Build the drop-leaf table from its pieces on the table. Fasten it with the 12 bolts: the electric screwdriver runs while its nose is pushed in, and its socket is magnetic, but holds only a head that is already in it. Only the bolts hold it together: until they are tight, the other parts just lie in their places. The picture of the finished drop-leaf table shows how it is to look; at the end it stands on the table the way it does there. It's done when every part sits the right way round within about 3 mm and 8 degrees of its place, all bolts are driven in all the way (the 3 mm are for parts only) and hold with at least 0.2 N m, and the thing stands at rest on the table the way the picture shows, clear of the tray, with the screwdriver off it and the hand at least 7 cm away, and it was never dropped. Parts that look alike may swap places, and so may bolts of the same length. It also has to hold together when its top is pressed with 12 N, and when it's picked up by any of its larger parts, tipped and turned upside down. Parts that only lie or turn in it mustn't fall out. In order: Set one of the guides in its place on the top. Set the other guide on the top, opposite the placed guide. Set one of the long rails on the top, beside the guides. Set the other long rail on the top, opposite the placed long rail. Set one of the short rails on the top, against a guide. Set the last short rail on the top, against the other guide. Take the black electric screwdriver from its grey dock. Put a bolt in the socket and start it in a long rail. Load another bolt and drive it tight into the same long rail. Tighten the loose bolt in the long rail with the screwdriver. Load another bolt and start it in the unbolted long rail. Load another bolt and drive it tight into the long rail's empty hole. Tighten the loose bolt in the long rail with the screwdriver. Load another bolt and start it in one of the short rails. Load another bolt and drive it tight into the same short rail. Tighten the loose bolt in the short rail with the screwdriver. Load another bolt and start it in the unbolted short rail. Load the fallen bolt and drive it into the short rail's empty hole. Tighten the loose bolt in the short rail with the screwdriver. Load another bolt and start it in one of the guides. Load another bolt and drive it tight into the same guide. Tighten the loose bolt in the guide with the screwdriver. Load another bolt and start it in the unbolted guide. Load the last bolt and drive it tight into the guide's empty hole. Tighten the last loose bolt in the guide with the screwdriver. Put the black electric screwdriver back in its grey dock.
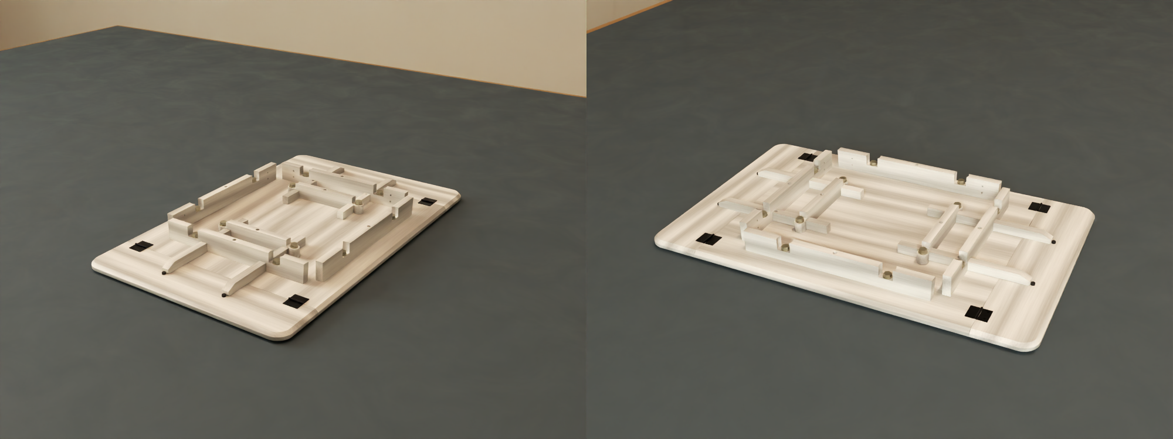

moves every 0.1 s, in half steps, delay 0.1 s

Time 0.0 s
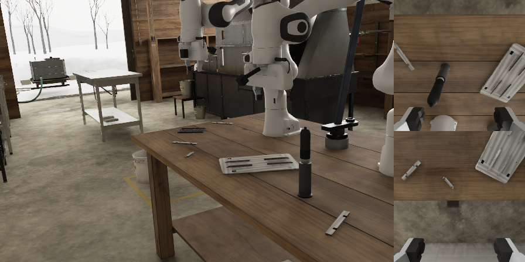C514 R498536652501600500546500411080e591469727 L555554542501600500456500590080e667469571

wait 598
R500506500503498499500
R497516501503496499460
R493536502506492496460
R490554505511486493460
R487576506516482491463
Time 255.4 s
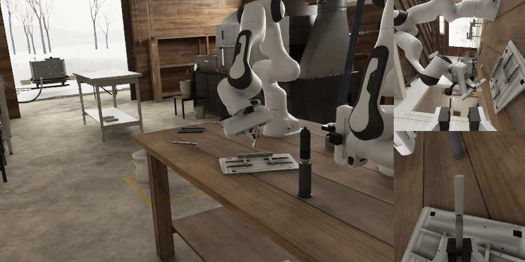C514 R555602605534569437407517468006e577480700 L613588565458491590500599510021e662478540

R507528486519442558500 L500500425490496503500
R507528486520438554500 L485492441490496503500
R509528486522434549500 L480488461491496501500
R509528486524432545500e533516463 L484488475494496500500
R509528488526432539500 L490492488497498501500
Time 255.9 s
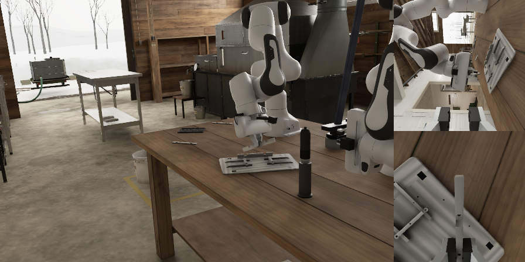C514 R557609602520592467440485421006e582483691 L613588548455498589499600502021e664479537

R509528488528432534500
R505532491526440527500
R505534493522454521500
R501538496515472512500
R501540498507484505500
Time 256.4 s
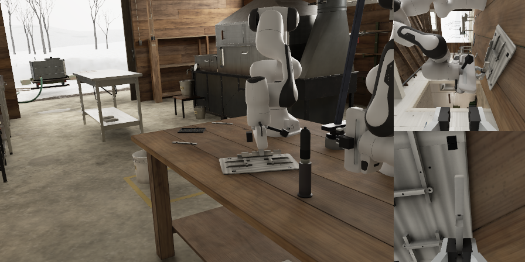C514 R559617599503600497497497400006e588489682 L612587546455499589499600500021e665478538

R500540500
R500534500
R502526501
R502516501499500502500
hold
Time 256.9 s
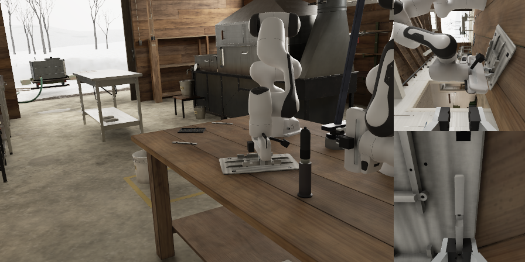C514 R559626599501600500504500400006e588495676 L612587546455499589499600500021e665478538

R500502500
hold
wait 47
R500502500
R501506498501500498500
R501508498
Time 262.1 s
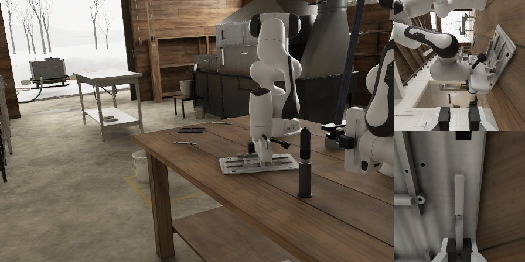C514 R559627599500600500504500400006e588495676 L612587546455499589499600500021e665478538

R498508499
R498508499
R500508500
R500506500
R500506500
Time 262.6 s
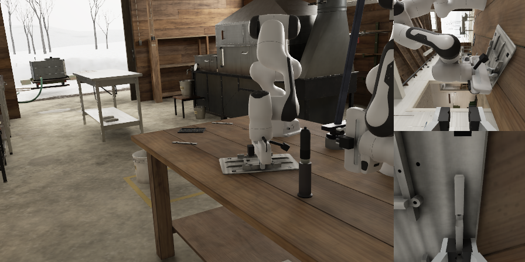C514 R559630598501600500504500400006e587497674 L612587546455499589499600500021e665478538

hold
R500500500
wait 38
R500500500500500500514
R500500500500500500511
hold
hold
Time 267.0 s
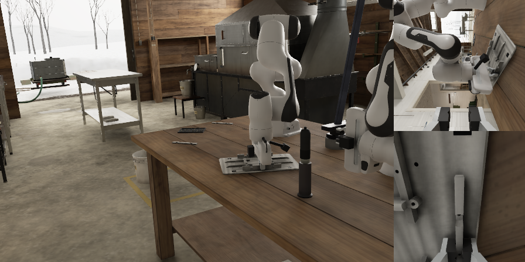C514 R559630598501600500504500400012e587497674 L612587546455499589499600500021e665478538

R500498500
R500492500
R500482500
R500470500
R499462504500496500500
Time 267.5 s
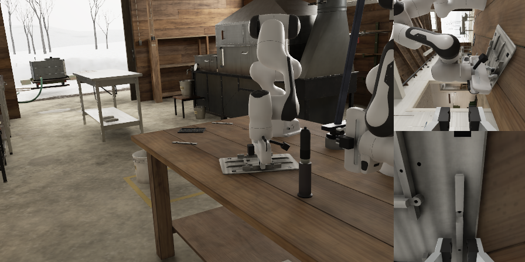C514 R559628598501600500504500400017e587496675 L612587546455499589499600500021e665478538

R491460514502490501500
R481466529502480501515
R469474548501468503500
R459484566503456503500
R449492579505446504500
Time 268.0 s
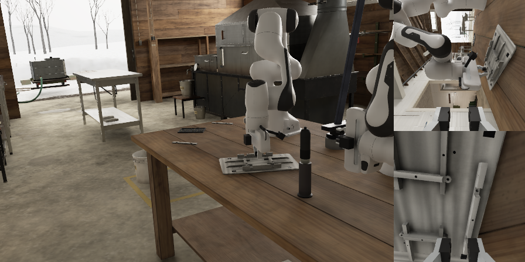C514 R555619604500600501519501402026e587489683 L612587546455499589499600501021e665478538

R443494585505442504500
R444496588505442504500
R444496588505442504500
R443496590507440505500
R441496589507440505500
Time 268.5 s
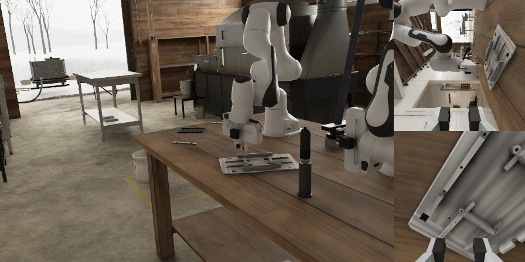C514 R541617627495600503567505426032e581482694 L612587546455499589498600501021e665478538

R442496587508442503500
R442496587509442503500
R444496588509442503500
R446496589510442502500
R446496589510442502500
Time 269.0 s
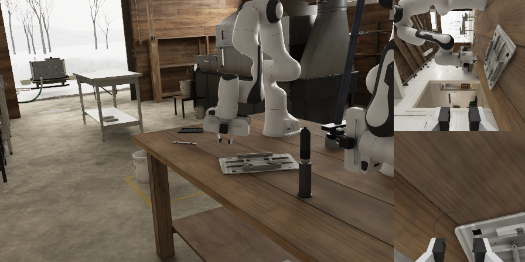C514 R525616650489599505596512474032e576478704 L612587546455499589498600501021e665478538

R442496587510442502500
R441496589512442502500
R442496587512442502500
R444496588513442500500
R444496588513442500500
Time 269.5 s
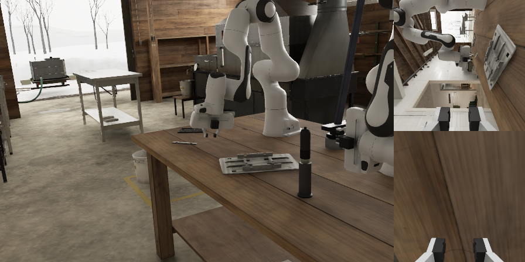C514 R510615674484598507594513531032e572476714 L612587546455499589498600501021e665478538

R442494587513442500500
R442496587515442501500
R442498587515444501500
R448502583515448499500
R455510569513456500500
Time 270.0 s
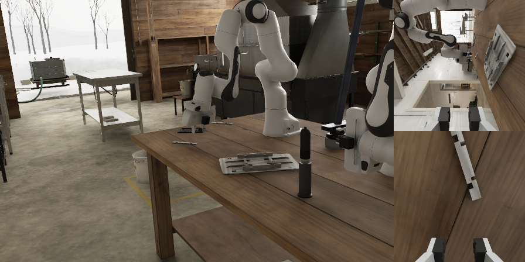C514 R494614697479597510564506577032e566477721 L612587546455499589499600501021e665478538

R468518552508468501500
R481526534506482500500
R490526515504492500500
R497522503
R497512501499500502500
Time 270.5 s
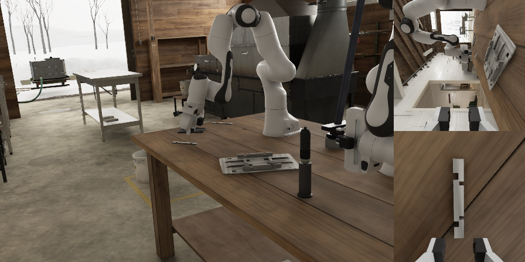C514 R487619709477597511540499591032e558480723 L612587546455499589499600500021e665478538

R500506500
hold
R500500500
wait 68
R503502499
R505504498
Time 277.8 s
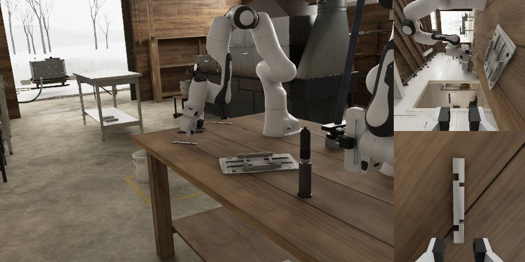C514 R487621710477597511540499591032e557482722 L612587546455499589499600500021e665478538

R510510495
R515514493501500498500
R519520490e495510473
R516524491
R512528492
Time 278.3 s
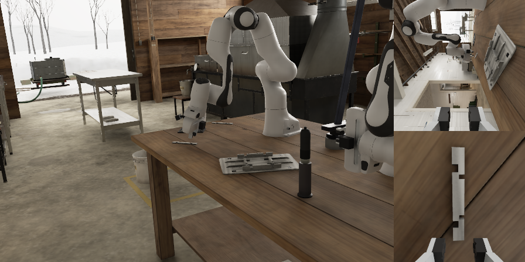C514 R490624708477597511540499591032e556483718 L612587546455499589499600500021e665478538

R505526498
R503524499
R503520499
R502514501
R500508500
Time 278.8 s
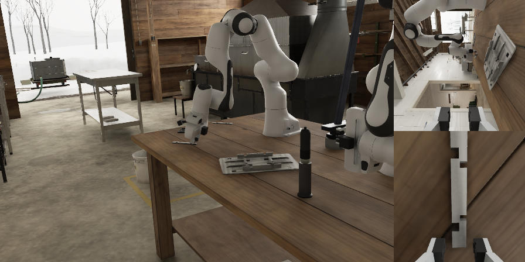C514 R492630707477597511541499591032e553488711 L612587546455499589499600500021e665478538

hold
R500502500
R498502499
hold
hold
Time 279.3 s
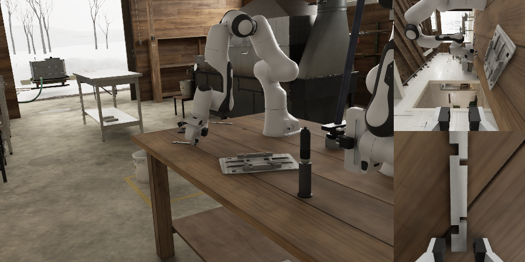C514 R492632707477597511540499591032e552489710 L612587546455499589499600500021e665478538

R500500500500500500468
hold
hold
hold
hold
hold
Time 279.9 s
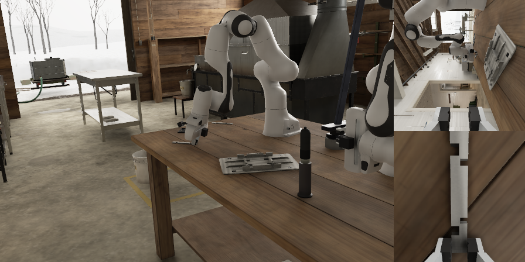C514 R491632707477597511540499591017e552489710 L612587546455499589499600500021e665478538

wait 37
R500496500 L498494499496500505500
R500490500 L495486496491500512504
R500478500 L488470491481498523500
R502468501 L481456487470498534500
R505462491499496497500 L473440486459500547497
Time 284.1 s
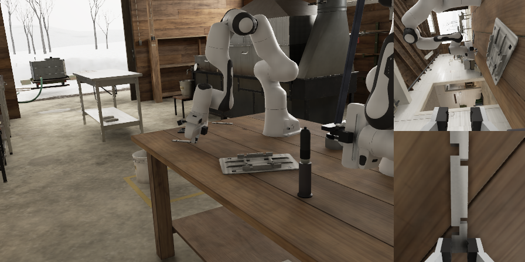C514 R491628707477597511540499591016e553487712 L610582545454502589486599490025e666476542

R511460483500492494500 L467432490452502555500
R520464465499482487500 L461432496448504560500
R533474446497472480500 L457438506446506559500
R545478431495466473500 L453448519446508559500
R551478421494462470500 L450458531448510560500
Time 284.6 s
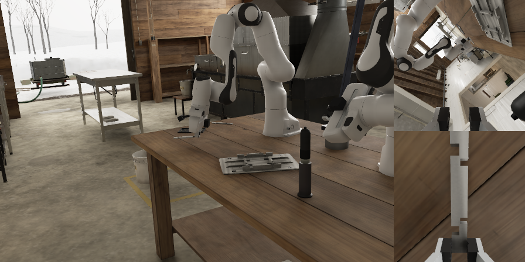C514 R497620698487599507525496597016e560479723 L600565544451518585440564452022e673469564

R555476416492458469500 L446470542449512558500
R557474415491458471500 L442482553449514556500
R558468419490460471500 L440496563452516550500
R557464421490460471500 L440508570455516547500
R554462422489460472500 L443516573461514543500
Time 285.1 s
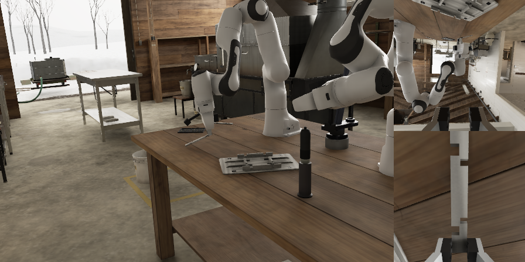C514 R512613677513599499487502599016e567476725 L585560558450532581415499447022e678468580

R556460423486462474500 L447526574465514536500e494502521
R556456423484464473500 L449534575469514533500
R556454423484464473500 L451540576472512530500
R556454425486464474500 L454546577473512526500
R557454427484466475500 L458550578476512523500
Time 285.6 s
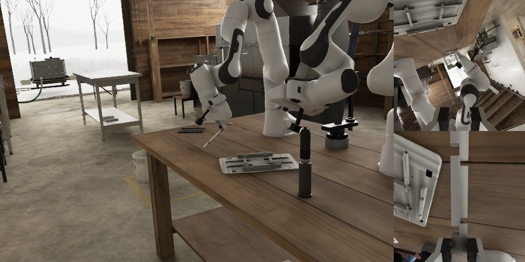C514 R527601656537593496456521587016e571474722 L571568577449538577417456467022e676468583

R559454428484468475500 L460550575480510520500
R558452430484470475500 L462546569484508515500
R558452430481470476500 L464542561488506510500
R558452430481472476500 L465536555493502506500
R556454435483474477500 L467530548497500503500
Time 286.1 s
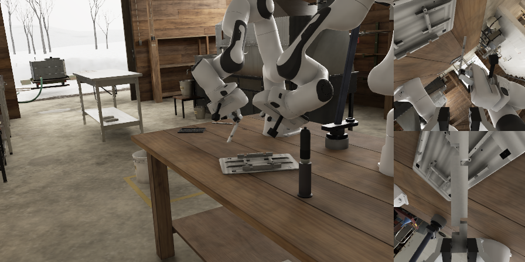C514 R543588637557582495440545566016e570475720 L561579596450542575423439483022e664470576

R547460443486478480500 L472526541
R536470456488484485500 L480520531
R526480471492490488500 L487512519
R514488486496494494500 L494506511
R504496495499498497500
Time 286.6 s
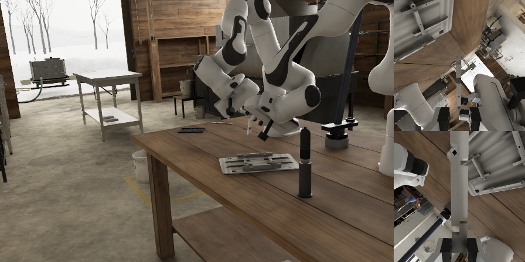C514 R554579626569573497438561550016e566478718 L555584604449542575423438483022e655472570

hold
R498502499 L498500499
hold
hold
hold
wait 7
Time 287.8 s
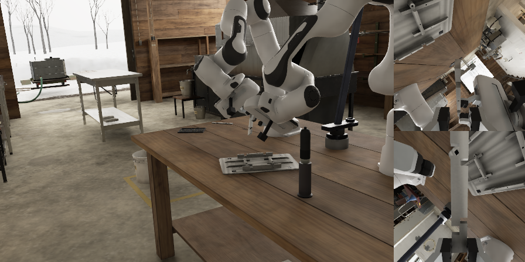C514 R554579625569572497438561550016e565478718 L555584604449542575423438483022e654472570

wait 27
L499500502
L498502506
L494504511
L491508514501500498500
L489510517
L487512519
